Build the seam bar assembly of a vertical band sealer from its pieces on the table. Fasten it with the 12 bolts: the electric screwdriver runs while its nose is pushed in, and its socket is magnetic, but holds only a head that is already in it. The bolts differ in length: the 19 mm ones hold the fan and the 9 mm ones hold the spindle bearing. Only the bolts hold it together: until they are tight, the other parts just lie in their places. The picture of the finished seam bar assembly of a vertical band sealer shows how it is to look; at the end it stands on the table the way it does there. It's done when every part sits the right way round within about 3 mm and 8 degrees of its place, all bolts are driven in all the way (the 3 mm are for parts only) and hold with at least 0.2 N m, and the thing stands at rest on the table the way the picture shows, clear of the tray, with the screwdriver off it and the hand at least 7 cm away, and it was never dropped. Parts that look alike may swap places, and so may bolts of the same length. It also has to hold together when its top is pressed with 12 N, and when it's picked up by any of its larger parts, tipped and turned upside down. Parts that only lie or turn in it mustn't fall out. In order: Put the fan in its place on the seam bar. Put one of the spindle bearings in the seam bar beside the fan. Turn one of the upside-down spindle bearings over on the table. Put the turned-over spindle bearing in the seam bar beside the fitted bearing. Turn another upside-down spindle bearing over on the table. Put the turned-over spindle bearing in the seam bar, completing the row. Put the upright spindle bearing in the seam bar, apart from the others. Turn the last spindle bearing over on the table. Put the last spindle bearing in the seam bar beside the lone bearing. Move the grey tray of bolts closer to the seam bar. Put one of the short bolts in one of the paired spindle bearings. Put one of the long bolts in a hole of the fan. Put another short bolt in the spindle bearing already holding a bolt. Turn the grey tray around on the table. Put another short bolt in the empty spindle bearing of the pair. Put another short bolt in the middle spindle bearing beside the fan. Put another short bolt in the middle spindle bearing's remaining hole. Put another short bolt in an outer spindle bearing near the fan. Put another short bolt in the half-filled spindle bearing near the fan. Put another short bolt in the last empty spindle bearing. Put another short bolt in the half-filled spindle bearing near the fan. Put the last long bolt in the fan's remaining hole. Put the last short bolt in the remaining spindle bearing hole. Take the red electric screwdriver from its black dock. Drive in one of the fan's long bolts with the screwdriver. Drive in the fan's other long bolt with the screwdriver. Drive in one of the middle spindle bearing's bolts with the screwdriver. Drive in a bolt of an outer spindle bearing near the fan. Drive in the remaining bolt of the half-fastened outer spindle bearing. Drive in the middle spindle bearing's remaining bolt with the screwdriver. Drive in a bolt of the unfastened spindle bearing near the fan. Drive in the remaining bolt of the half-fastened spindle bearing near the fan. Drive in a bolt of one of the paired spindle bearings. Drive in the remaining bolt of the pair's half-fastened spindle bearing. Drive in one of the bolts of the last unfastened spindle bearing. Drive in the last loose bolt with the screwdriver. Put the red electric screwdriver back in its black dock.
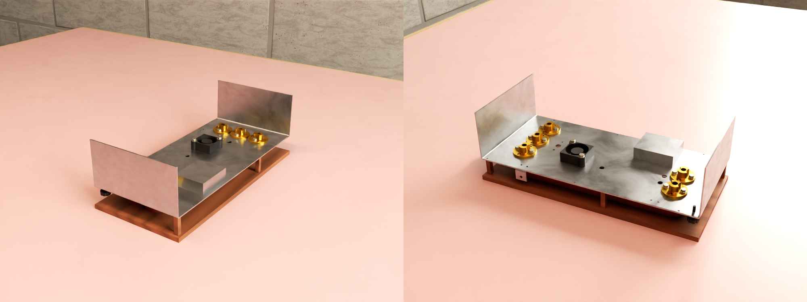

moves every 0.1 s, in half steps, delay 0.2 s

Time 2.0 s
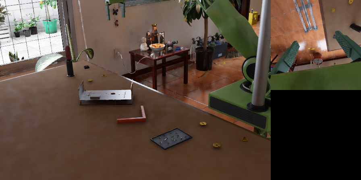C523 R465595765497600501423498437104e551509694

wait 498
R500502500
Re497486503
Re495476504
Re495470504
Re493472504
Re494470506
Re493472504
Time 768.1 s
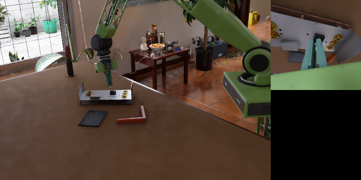C523 R458668652516594469588500547006e508512650

R498510501
R500506500
R500504500
R500502500
R500502500
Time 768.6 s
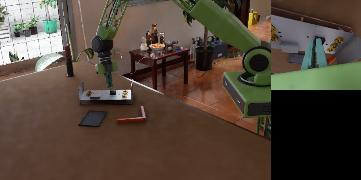C523 R458670652515594469588501547006e507513651

hold
R500502500
hold
R498502501
hold
hold
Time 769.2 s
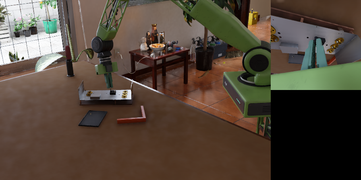C523 R458671652515594469588501547006e507513651

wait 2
R500500500
R500502500
R500504500
R499508498
R501508497
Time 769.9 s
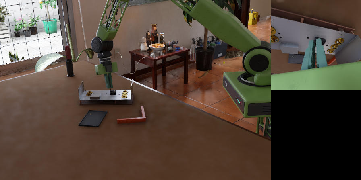C523 R458671652515594469588501547006e507514651

R502508499
R501506502
R500506500
R499504498
R500504500
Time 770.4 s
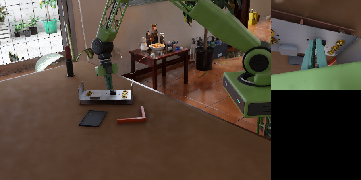C523 R458673652515594469588501547006e506515651

R498504501
hold
hold
hold
hold
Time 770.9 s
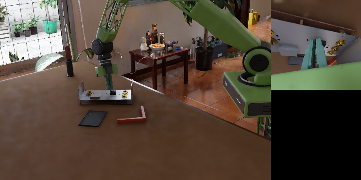C523 R458673652516594468588501547006e506515651

hold
hold
hold
hold
hold
hold
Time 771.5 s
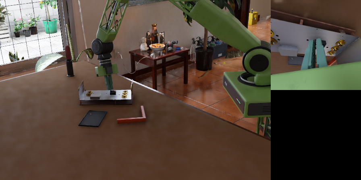C523 R458673652516594468588501547006e506515651

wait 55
R498502501500500500514
R500502500500500500504
hold
R500498500
R500496500
R500492500
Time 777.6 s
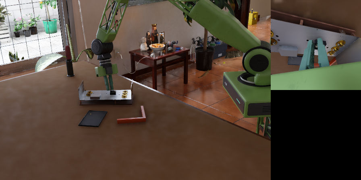C523 R458674652516594468588501547010e506515651

R499488498501500502500
R497478497505500502500
R496468493510500505500
R493460486515500507500
R491456480520502510500
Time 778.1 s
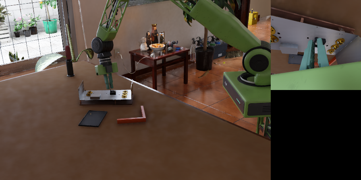C523 R458670651515595471588501547010e508511648

R487450473525502512500
R485448469529500516524
R481452464530500515500
R481458462532500514500
R481468464530500515500
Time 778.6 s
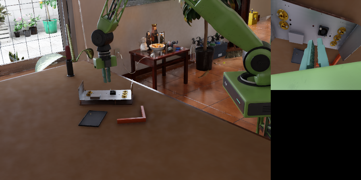C523 R455658645505599489588501547016e515500636

R485474467526500514500
R484480472523502513500
R486486471523502511500
R485490469523502511500
R485494469525500511500
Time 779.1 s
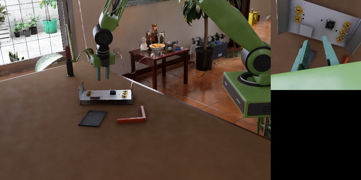C523 R451649635491598516589500546034e520492617

R485496467525500511500
R484500465525500512500
R483506463528502514500
R481512462531502517500
R480520460533500516500
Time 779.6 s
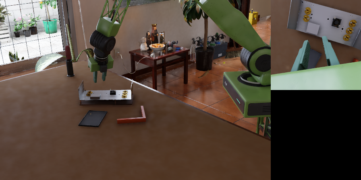C523 R447649626482591538589499546034e517495602

R479528458533500516500
R481536458534500518500
R483540457534500518500
R484546459533500516500
R483552463533502516500
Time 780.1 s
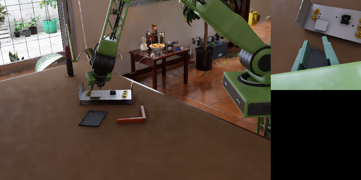C523 R442656615470572562589499545034e506509582

R485554469530502515500
R487552473528500514500
R489546480523500511500
R490542484518500509500
R497526491513500506500
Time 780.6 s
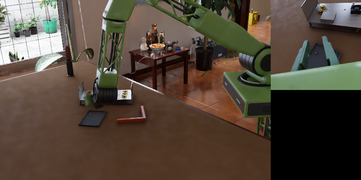C523 R438669606462549579590498544034e493533565

R500516494
R499506498
hold
hold
hold
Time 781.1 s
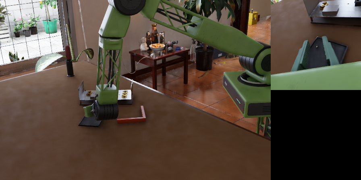C523 R437675604461541582590498544034e490540561

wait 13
R500500500500500500476
R500502500
R498506501497500499500
R496508501
R496506501495498498500
R496508499495498498500
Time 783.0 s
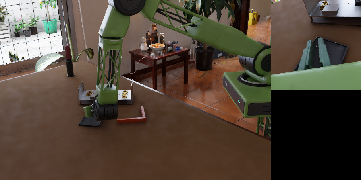C523 R437675604461542582590498544010e490540562

R498508501495498498500
R498512501495498498500
R499510503
R498510501497500499500
R500514500
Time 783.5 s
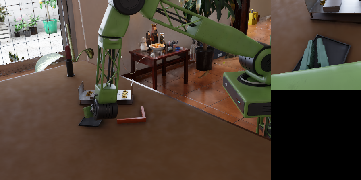C523 R436678604461546579589498545010e490539563

R500510500
R498508501
hold
R498504501500500500495
R498504501500500500495
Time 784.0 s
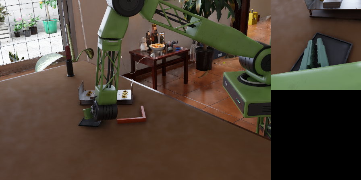C523 R436680604461547579589498545010e489541563

R499504503500500500495
hold
hold
hold
hold
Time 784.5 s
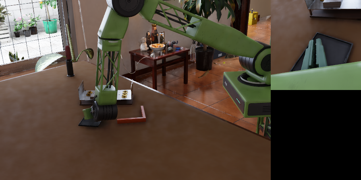C523 R436680604461547579589498545000e489541563

hold
hold
hold
hold
hold
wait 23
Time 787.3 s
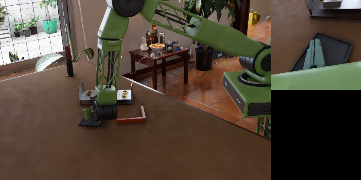C523 R436680604461547579589498545000e489541563

hold
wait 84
R501500502
R501498502
R501494502
R498488501497500499500
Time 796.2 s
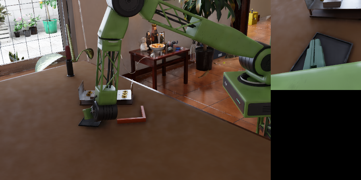C523 R436680604461547579589498545000e489541563

R500502500500500500500
hold
R499508498
R500498500500500500494
hold
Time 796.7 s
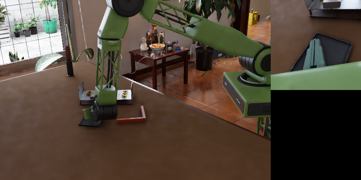C523 R436680604461547579589498545000e489541563

hold
hold
hold
hold
hold
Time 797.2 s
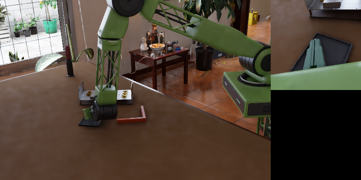C523 R436680604461547579589498545000e489541563

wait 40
R499498498
R497496499
R498486501
R501478502
R500470500495504498500
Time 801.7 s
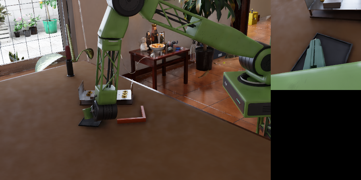C523 R436679604461547579589498545000e489540564

R499472498490506495500
R500474500485510494500
R501480502482514491524
R501490502478518491500
R501498502473520490500
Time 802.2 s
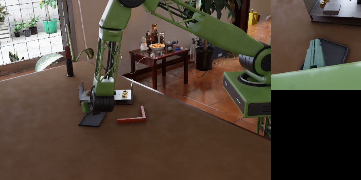C523 R436672604467554577592499540000e494530567

R500506500471522489500
R501506502471522491500
R503506501470522491500
R502506499468520494500
R500506500469522496500
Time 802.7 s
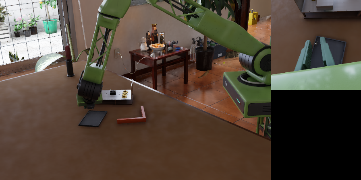C523 R436672605486574566597498522024e496524576

R497506499469522496500
R497506499467522496500
R500502500468520498500
R499504498468520498500
R499506496468522500500
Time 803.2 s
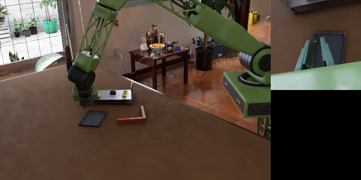C523 R435673605500590543600499503024e496520587

R497504499469522502500
R497502499469522502500
R497502499470520504500
R497504497470520506500
R497506499474518505500
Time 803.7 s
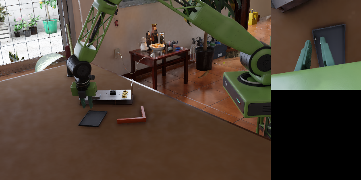C523 R435674605505598519599498486024e497518596

R498510501480514505500
R498514501486508503500
R501514502490506501500
R500512500
R502508499
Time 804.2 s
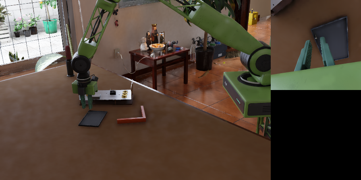C523 R434676606501600498596498472024e496518606

R501504497
hold
hold
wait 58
R500502500501500502489
R500504500503498508500
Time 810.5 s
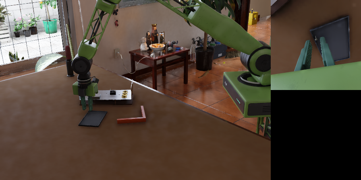C523 R434678605501600496596498471024e496519606

R497508499505496513500
R496512499505496521500
R496514499506496523500
R497512499506496517500
R499512496504498511500
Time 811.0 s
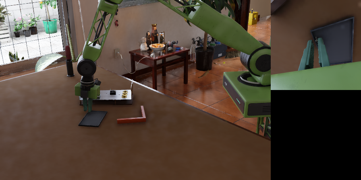C523 R434680605489599500596510473013e496518604

R499512498
R500508500
R501506502
R501506502
R501506502
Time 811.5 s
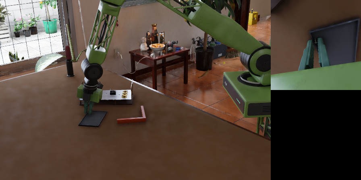C523 R434683605483598502595517475013e496519603

hold
R500506500
R500508500500498500494
R500508500500500500494
R500508500500500500494
R500506500
hold
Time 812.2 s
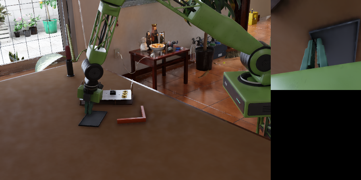C523 R434683605482598502595518475006e496519603

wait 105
R500504500
hold
R500502500
R503500501
R508500499
R512500498
R511500496
R511500496
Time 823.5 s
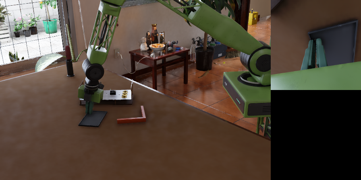C523 R435683605482598502595518475006e496519603

R511500496
R512500498
R511500496
R509502497
R508502497
